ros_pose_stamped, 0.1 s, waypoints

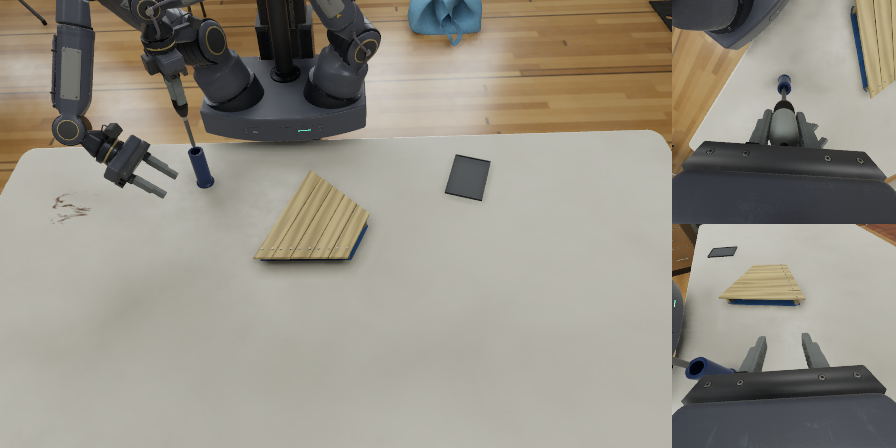R 458 -241 157, 21 79 -57, 97 -25 0, 50. L 304 -211 286, 0 0 -100, 82 58 0, 33. Base. Camera 1290 173 1011, -63 -2 -77, 1 100 -4
right_pose: {position: {x: 0.4581, y: -0.2409, z: 0.1573}, orientation: {x: -0.703, y: -0.541, z: -0.365, w: 0.284}}
right_gripper: {position: 0.0500}
left_pose: {position: {x: 0.3037, y: -0.2107, z: 0.2863}, orientation: {x: 0.460, y: 0.888, z: -0.001, w: 0.001}}
left_gripper: {position: 0.0332}
base: {forward: 0.0000, left: 0.0000, turn_left: 0.000}

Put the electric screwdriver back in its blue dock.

right_pose: {position: {x: 0.4578, y: -0.2404, z: 0.1582}, orientation: {x: -0.702, y: -0.542, z: -0.365, w: 0.281}}
left_pose: {position: {x: 0.3041, y: -0.2113, z: 0.2690}, orientation: {x: 0.459, y: 0.888, z: -0.001, w: 0.000}}
left_gripper: {position: 0.0231}
base: {forward: -0.0004, left: 0.0003, turn_left: 0.000}
